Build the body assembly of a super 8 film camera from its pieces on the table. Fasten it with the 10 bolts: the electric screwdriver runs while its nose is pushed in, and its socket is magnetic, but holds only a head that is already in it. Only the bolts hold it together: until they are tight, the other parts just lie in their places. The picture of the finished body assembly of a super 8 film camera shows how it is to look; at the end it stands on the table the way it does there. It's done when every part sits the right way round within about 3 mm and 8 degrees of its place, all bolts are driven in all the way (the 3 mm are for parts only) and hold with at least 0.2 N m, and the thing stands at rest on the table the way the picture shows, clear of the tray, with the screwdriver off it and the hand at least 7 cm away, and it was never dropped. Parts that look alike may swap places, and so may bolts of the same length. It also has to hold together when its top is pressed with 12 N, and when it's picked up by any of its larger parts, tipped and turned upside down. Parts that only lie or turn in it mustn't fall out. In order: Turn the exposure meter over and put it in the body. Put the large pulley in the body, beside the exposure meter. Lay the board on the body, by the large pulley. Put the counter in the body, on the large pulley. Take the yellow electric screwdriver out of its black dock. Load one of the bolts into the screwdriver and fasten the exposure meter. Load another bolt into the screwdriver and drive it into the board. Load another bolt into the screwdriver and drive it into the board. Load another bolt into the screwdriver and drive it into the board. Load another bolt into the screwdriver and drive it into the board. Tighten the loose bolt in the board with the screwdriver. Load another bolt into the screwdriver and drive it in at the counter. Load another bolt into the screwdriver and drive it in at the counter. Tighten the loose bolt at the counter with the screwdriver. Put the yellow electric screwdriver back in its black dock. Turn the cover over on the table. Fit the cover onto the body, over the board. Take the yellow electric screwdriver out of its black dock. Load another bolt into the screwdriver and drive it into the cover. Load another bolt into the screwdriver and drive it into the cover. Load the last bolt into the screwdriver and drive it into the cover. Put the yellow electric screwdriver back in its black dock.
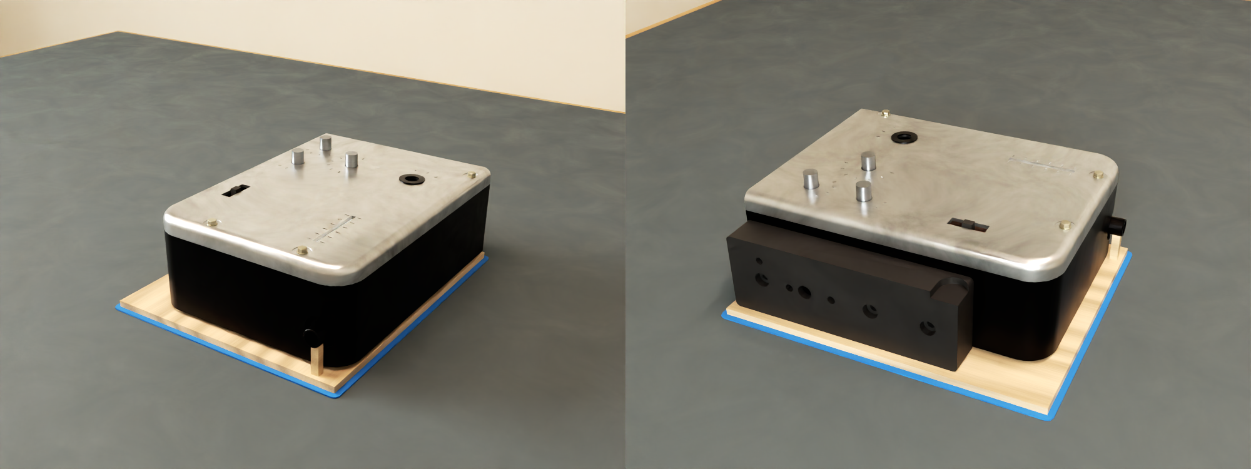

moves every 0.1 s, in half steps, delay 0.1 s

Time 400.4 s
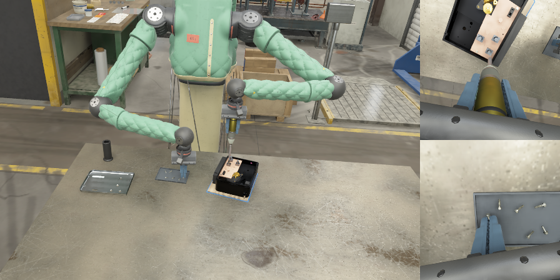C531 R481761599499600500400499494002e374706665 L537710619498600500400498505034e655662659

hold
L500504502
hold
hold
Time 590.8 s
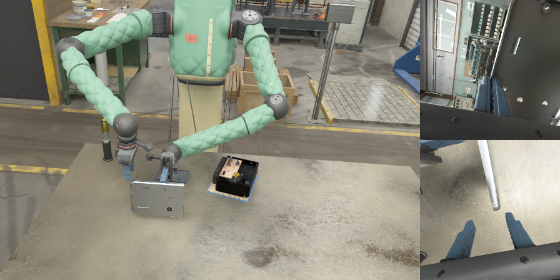C531 R436715534500600500495500400050e359625634 L466718529493502400501600502003e582671620

R589502478 L508514501
R570502483 L504506503
R548502492 L502506502
R527500496 L502500502
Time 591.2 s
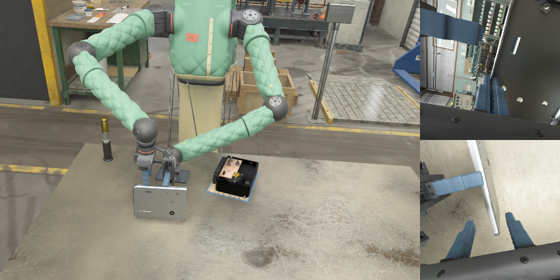C531 R452716530499600500495500400050e373627626 L468722528495502400501600502003e582673621

hold
hold
hold
hold
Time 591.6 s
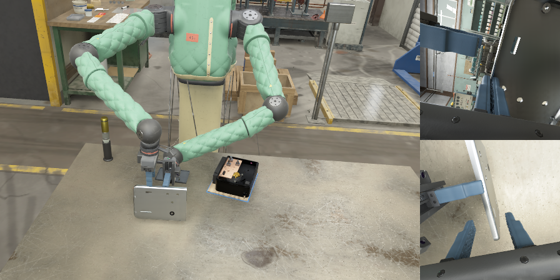C531 R454716529500600500495500400050e376627625 L468722528495502400501600502003e582674621

R504496503
hold
hold
hold
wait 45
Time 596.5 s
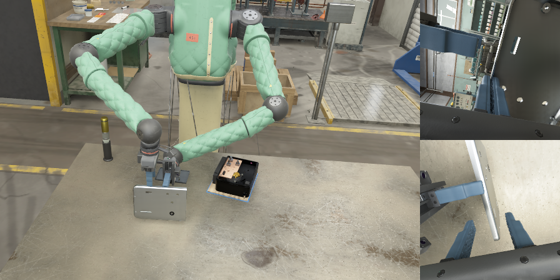C531 R455716529500600500495500400050e376627625 L468722528495502400501600502003e582674621

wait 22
R502496502500500500489
R502500502
R500508502500500500483
R500520502
R500530502500500500493
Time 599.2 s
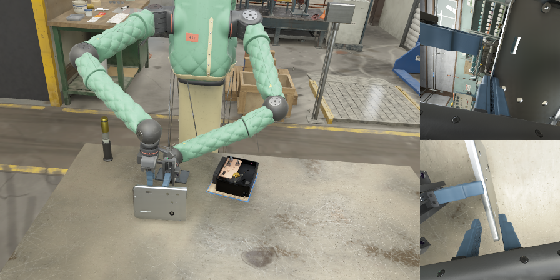C531 R454717529500600500495500400027e376628625 L468722528495502400501600502003e582674621

R500534500
R498532498
R498524500
R500514502
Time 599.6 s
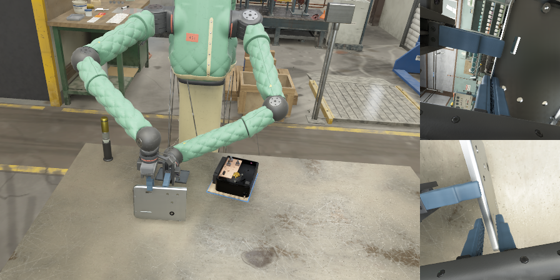C531 R454725528500600500495500400020e377632624 L468722528495502400501600502003e582674621

R502504502
hold
hold
hold
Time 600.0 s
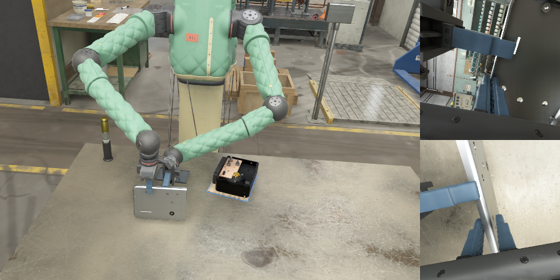C531 R454727528500600500495500400020e378633624 L468722528495502400501600502003e582674621

hold
L502498502500498500514
hold
hold
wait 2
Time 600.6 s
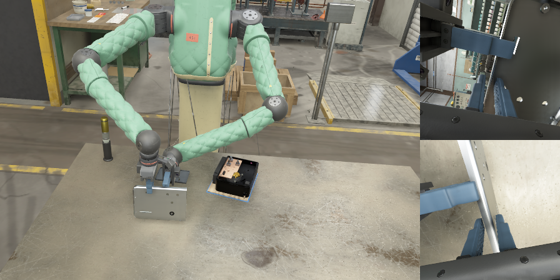C531 R454727528500600500495500400020e378633624 L468722528496502400501600502017e581674622

L502496502
L501496504
L502496511
L505496519e498502498
L507496530
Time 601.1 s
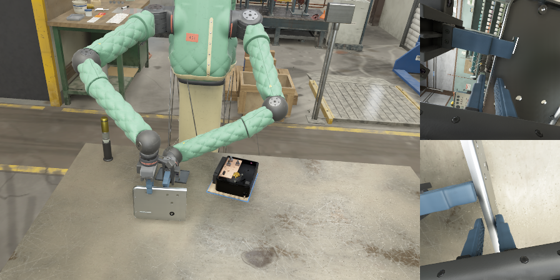C531 R454727528500600500495500400020e378633624 L468722530496502400501600502017e582674622

L506494537
L505494543
L502496547e503508507
L503498545
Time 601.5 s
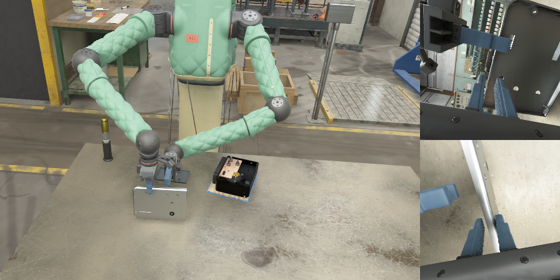C531 R454727528500600500495500400020e377633624 L469722537496502400501600502017e585675622

L502496537
L504500527
L502498512
L501498506
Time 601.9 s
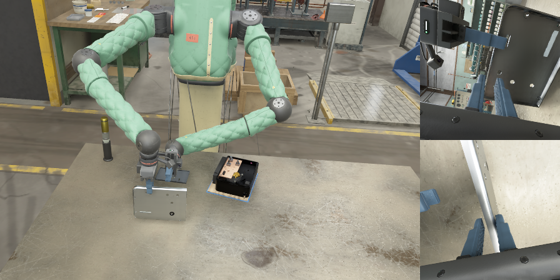C531 R454727528500600500495500400020e378633624 L469722544496502400501600502017e587676624

hold
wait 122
L504496503502500502500
L508494501505500509500
L514494502509498520500
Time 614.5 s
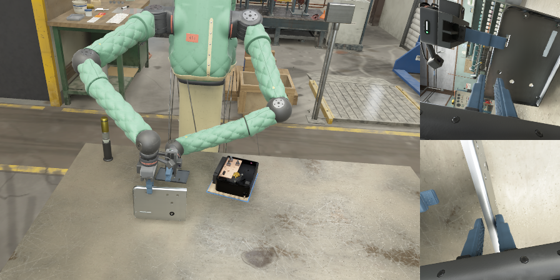C531 R454727528500600500495500400020e378633624 L469723544496503400500600503017e587677624

L520492503517496533500e516512511
L524492504525494545500
L528486503529490556500
L532488503533488560500e534526526
